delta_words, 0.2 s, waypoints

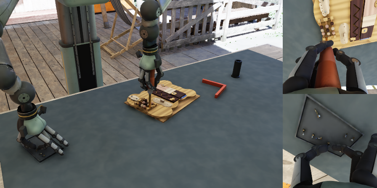R -380 630 702, 0 100 0, 99 0 -11, 8, tips 0 -13 129, 23 102 129, 0 12 131, -23 102 129. L 43 503 954, 6 100 2, 85 -6 52, 27, tips 0 15 144, 23 0 146, 0 -29 147, -23 -1 146. Base. Camera 644, 0 50 87, 100 0 0

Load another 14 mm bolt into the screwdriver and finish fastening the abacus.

R down 10 away 1 tipaway 0 close 1t500500500i500500500m500500501r500500500 L right 1 down 5 tipaway 0 close 15t500483492i500500500m500527491r500500499 B500500500
